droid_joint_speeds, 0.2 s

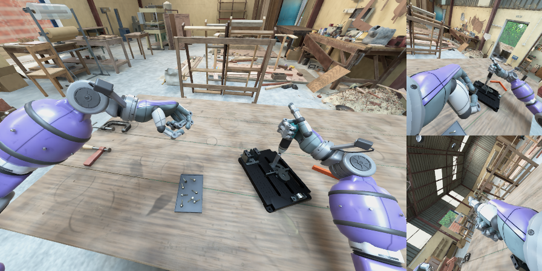R joints 48 23 3 91 107 -55 23, 572 -151 245, 1 99 12, 100 -1 3, 0, tips 65 95 80, 22 34 63, 5 31 60, -12 30 57. L joints 64 58 -23 120 102 -59 34, 445 106 275, -29 -74 -61, -92 39 -4, 3, tips 17 -34 106, 18 -60 107, 6 -43 74, -10 -41 65. Torso joints 389. Base. Head 10 42. Camera 181 15 515, 73 13 -67, 18 -98 0

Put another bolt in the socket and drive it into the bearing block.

[0.08, 0.11, -0.05, 0.16, -0.06, 0.01, 0.28, 1.00, 0.000, 0.000, 0.000, 0.000, 0.000, 0.000, 0.000, 0.000, 0.000, 0.000, 0.000, 0.000, -0.06, 0.04, -0.23, 0.12, -0.49, -0.04, -0.17, 1.00, 0.003, -0.034, -0.015, 0.006, 0.028, -0.015, 0.000, 0.000, -0.006, 0.000, 0.000, -0.005, 0.000, 0.000, 0.000, 0.00, 0.00, 0.00]
